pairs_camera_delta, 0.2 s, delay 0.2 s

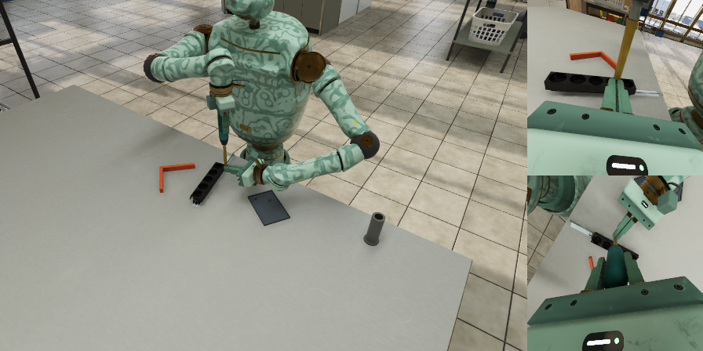R -128 -158 1160, -1 76 65, 38 60 -70, 32. L -124 -25 1264, -86 -15 49, 48 -54 69, 2. Base. Camera 866, 3 -77 -63

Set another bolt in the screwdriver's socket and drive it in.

R: position x=+0 y=-1 z=-1 rotation rx=-0.1 ry=+0.2 rz=-0.3 grip=-10 | L: position x=+0 y=+1 z=+1 grip=+15
